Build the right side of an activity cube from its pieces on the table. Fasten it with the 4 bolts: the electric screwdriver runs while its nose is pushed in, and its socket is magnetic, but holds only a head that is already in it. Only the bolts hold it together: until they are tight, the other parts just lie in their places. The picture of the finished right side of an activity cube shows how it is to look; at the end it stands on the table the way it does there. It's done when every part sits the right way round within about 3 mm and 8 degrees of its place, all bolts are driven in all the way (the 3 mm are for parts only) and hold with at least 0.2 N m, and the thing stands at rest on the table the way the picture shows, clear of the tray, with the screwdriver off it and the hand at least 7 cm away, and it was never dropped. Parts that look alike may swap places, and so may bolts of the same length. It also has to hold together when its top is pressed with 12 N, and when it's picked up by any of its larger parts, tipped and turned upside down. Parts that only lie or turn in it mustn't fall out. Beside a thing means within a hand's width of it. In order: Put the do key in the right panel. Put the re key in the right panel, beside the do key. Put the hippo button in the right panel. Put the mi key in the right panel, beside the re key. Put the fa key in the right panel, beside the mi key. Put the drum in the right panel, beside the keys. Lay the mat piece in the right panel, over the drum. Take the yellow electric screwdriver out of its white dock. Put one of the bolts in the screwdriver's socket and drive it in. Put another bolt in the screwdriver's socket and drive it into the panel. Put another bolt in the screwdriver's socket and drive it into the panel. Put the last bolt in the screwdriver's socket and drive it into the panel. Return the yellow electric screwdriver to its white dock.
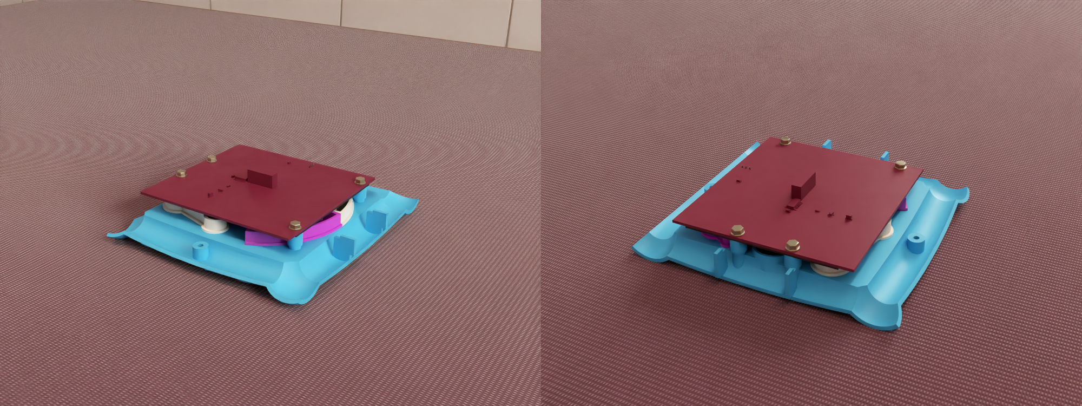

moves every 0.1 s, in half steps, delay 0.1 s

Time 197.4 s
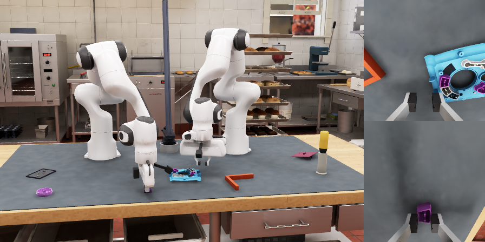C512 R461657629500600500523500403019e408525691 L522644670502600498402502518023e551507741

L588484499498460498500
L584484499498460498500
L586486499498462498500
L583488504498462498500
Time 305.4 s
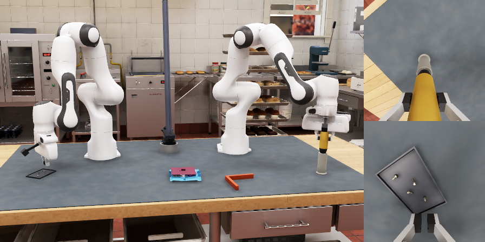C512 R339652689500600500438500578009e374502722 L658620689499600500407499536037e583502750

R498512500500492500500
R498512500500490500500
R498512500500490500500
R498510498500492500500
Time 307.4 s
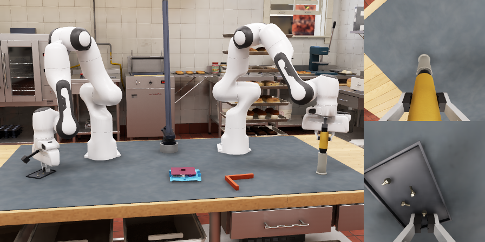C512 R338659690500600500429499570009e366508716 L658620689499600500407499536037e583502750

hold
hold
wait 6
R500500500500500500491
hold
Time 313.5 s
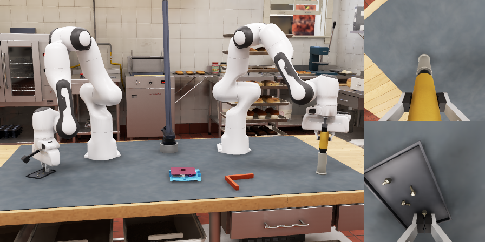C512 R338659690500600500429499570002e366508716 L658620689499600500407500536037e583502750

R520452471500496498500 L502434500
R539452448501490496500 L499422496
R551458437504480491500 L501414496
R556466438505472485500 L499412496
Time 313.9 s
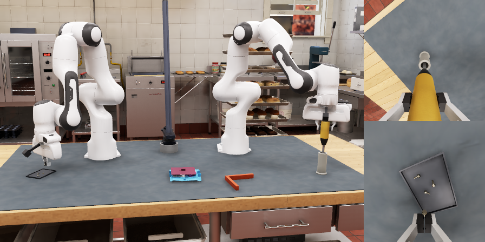C512 R344649682502600500425501566002e376502722 L658606689499600499407500536037e583499760

R555474442502468481500 L484408493
R553478443499468480500 L464412488
R554482447499468480500 L440428479
R556482450499468480500 L418448473
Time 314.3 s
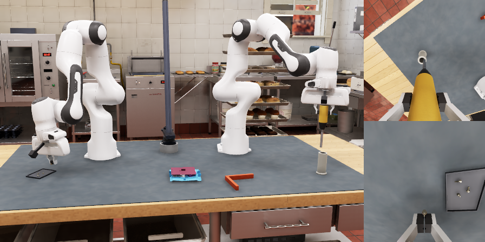C512 R355644669514599504413511547002e381500725 L653588687500600499407500536037e584496775

R559482454498468480500 L407462468
R559482454495468479500 L402468467
R562482455495468479500 L400474465
R562482457495468479500 L400478465
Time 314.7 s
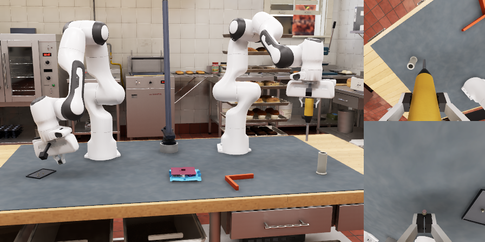C512 R368640659528596507406525524002e383500724 L633580680500600499407500535037e583496784

R563484459493468479500 L400480467
R563486461493470477500 L400478467
R563488463491472477500 L402480465
R565488463491472477500 L404484464
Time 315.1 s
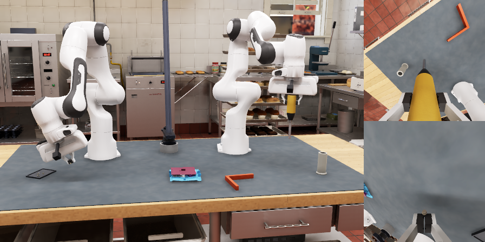C512 R382636650541591510409541501002e384501721 L612576673500600500407500536037e581496786

R566486465489472478500 L403486462
R567488468489472478500 L403486462
R567488470486472476500 L404488464
R568492472486474476500 L404492466
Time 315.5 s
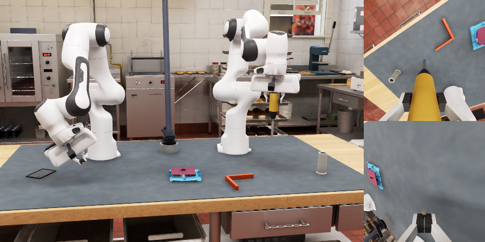C512 R396634643552584513419554478002e385503716 L591573666499600500407500536037e578495783

R568490472484474477500 L402492465
R570490474484474477500 L402492465
R570492476484476477500 L402492465
R571494480484478475500 L404492464
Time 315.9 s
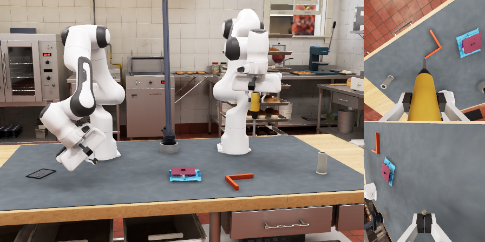C512 R411631637563576516436562456002e386506712 L570572658499600500407499536037e575495777

R571492480482478475500 L403492462
R574490481480478476500 L403494462498500500500
R576492483480478476500 L402496465
R575494485480480476500 L402496465
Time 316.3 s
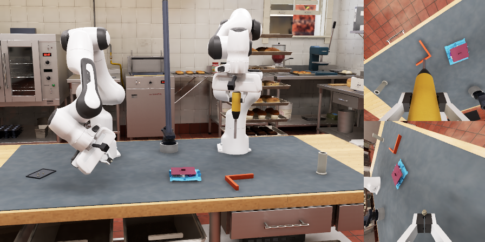C512 R427629633573566518456565437002e386509707 L549571651499600500406500535037e569496768

R573494486480482476500 L402498467
R573494488480482474500 L403500469
R574494491478482474500 L401502469
R574492493478484474500 L403502469
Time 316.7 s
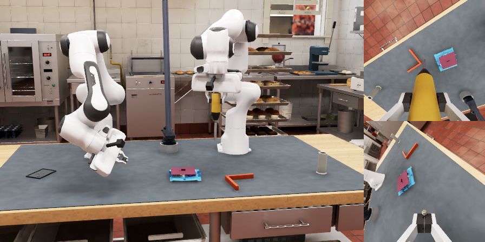C512 R443628630581555520479560423002e387513701 L528571644499600499406500535037e563498759

R575492495476486475500 L407506472
R573494496476486475500 L416510474
R572492500476486475500 L438512479e467518471
R572492502476488475500 L460510487
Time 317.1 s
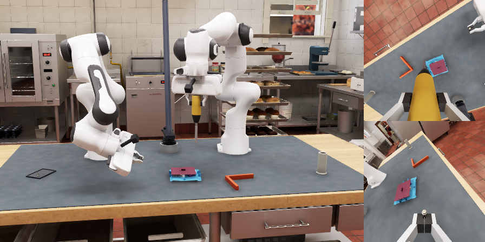C512 R459626629587543522499546411002e388517696 L509573638500600500407500536037e555502749

R573494506476488475500 L480504492
R573496506476490475500
R574496508476492475500
R578496509475492473500
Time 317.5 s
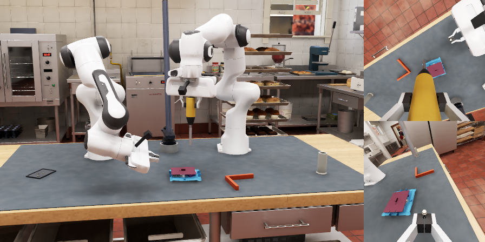C512 R475625630592531523514528405002e389522691 L505574636499600499407500536037e552504746

R581496514473492473500
R584496520476494475500
R585496524481496482500
R581500523487498489500
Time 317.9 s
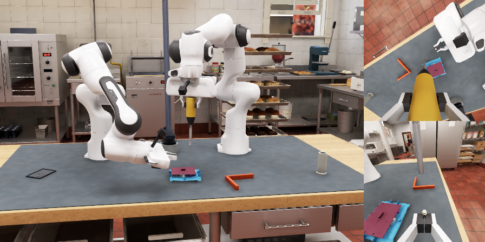C512 R493624633596517524523506403002e392528686 L505574636499600499407500536037e552504746

R566502520492500494500
R544502513
R520502506
R507500503
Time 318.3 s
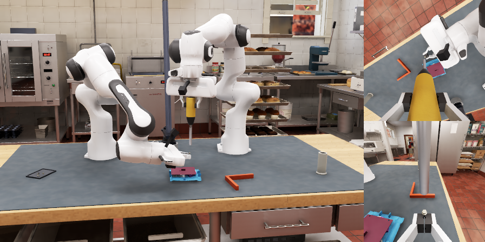C512 R505624636596514524524500403002e397532684 L505574636499600499407500536037e552504746

hold
hold
R500500500
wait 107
R500494500 L500498500500502500500
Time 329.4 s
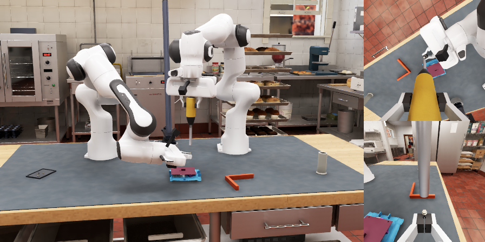C512 R506624637596515524524500403002e397532684 L505574636499600499407500536037e552504746

R498482498500500502500 L500498500500510500500
R498472498499500504500 L500498500500518500500
R498470498 L500498500500526500500
R498478500498500502500 L500498500500530500500
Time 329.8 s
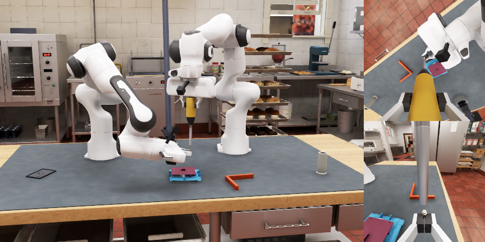C512 R505620637596516523524500403002e397529685 L505574636499600499411500545037e552504746

R498490498 L502498500500532500500
R500496500 L502498500500528500500
L500498500500522500500
L498498500500514500500
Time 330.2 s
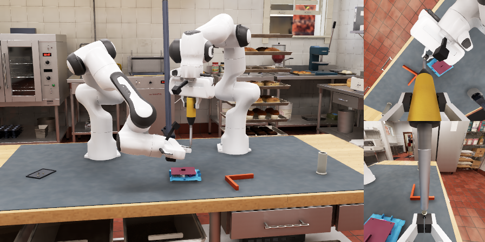C512 R505617636596517523524500403002e397527687 L505574636499600500423500563037e552504746

hold
hold
L500498500500500500500
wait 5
R500498500
R500494500
R500492500
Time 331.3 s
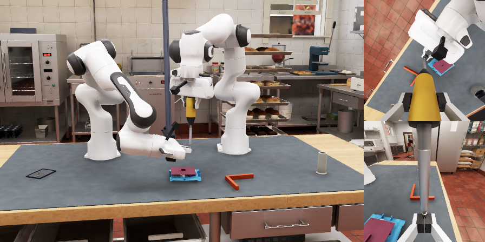C512 R505617636596517523524500403002e397527687 L505574636499600500426500567037e552504746

R500492500
hold
R502496500
R504498499
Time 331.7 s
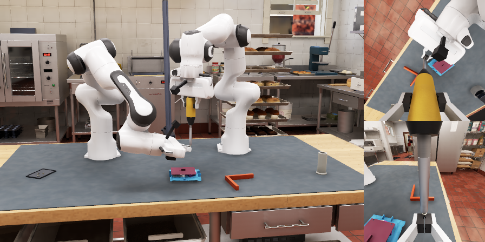C512 R505616636596517523524500403002e397526688 L505574636499600500426500567037e552504746

R504496499500500502500
R502496500499500504500
R500496500497500505500
R498496500497500505500
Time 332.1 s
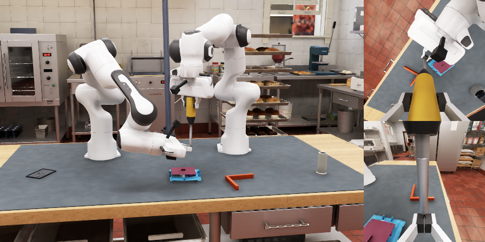C512 R506616636595519523523500403002e398526688 L505574636499600499426500567037e552504746

R498496500499500506500
R498496500499500506500 L500502500500502500500
R498496500497500507500 L500502500500508500500
L500504500500512500500
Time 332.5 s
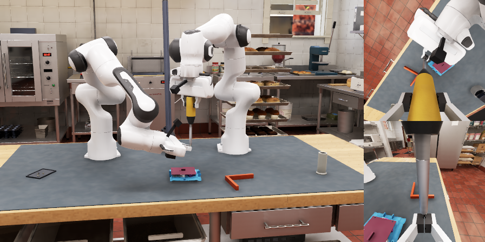C512 R505615636594523523523500403002e398524690 L505573636499600500426500567037e552504746

L502504500500512500500
R498498498500500500500 L500502500500512500500
L502502500500512500500
L502502500500512500500
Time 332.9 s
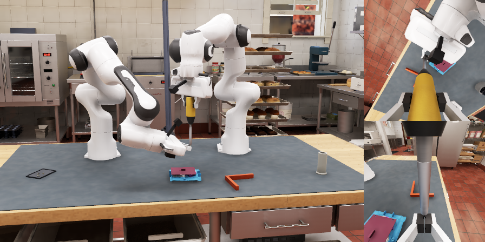C512 R505615636594526523523500403002e399523691 L505573636499600499432500574037e552504746

R500500500 L502500502502512500500
L500500502502514498500
L500500502500514498500
L500500500500512500500
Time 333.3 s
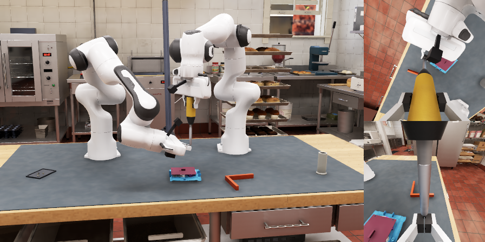C512 R505615636594526523523500403002e399523691 L505574636499600499440500580037e553504746

L502500500502506500500
hold
hold
hold
hold
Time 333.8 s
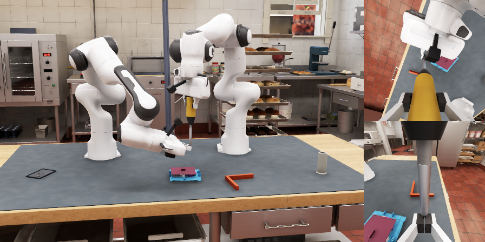C512 R505615636594526523523500403002e399523691 L505574636498600499444500583037e553504746

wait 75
R500500500500500500514
R500500500500500500507
hold
hold
hold
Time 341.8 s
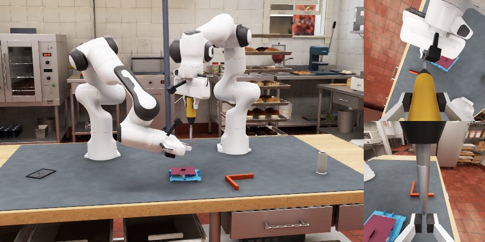C512 R505615636594526522523500403007e399523691 L505574637499600500444499583037e553504746

hold
R496502501
R483508498
R468514495
R458526503499496504500
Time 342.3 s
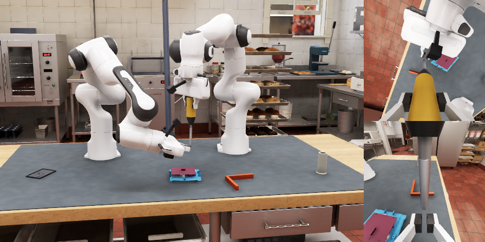C512 R502616636594526522523500403007e398523691 L505574636499600500444499583037e553504746

R459536519494492512493 L499498504
R477538544492486518500 L501502520
R498536562489482523500 L503506542
R509536574487480525500 L507514568
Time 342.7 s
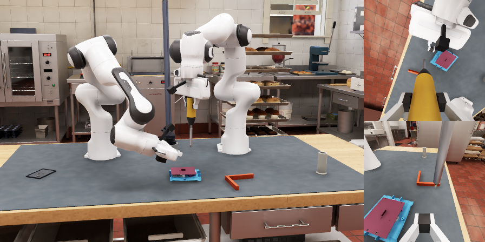C512 R496623642589536528531498405000e397522692 L505575639499600500444499583037e553504747

R504540573487480525500 L510524588
R497544570487478525500 L508534599
R490550566487478525500 L506540599
R487554560487478525500 L506546597
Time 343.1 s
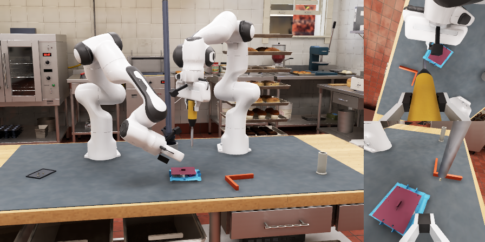C512 R496633657576554537545496411000e403518696 L507581658499600499444500583037e559498760

R484558557489478525500 L507552595
R491558551491478523500 L506560589
R497556540492482518500 L506566579
R505546530495488513500 L504572565
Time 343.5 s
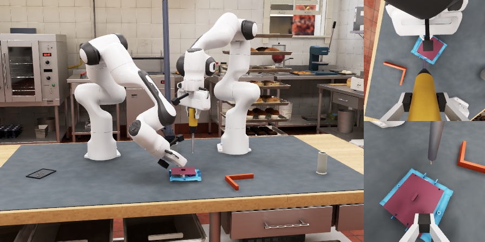C512 R494645669559568543560499420000e409519697 L508594678499600499444500583037e565495772

R508532517 L505572550
R506516509 L503562530
L499544515
R502500500 L499522504
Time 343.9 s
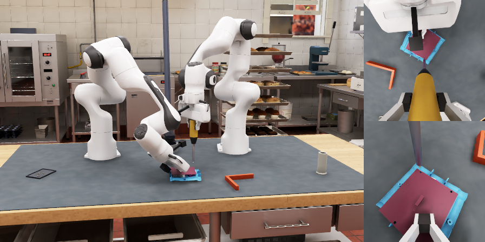C512 R495651672555571544562500422000e413522695 L509608687499600500444500583037e564495773

hold
hold
hold
hold
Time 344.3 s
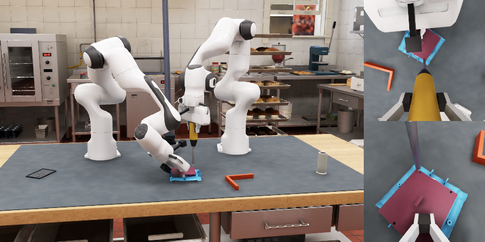C512 R495651672555571544562500422000e413522695 L509610687499600500444499583037e563495772

hold
hold
hold
hold
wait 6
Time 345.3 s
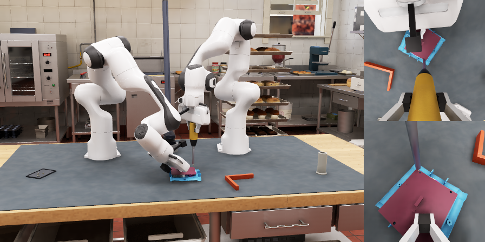C512 R495651672555571544562500422000e413522695 L509610687499600500444499583037e563495772

hold
hold
hold
hold
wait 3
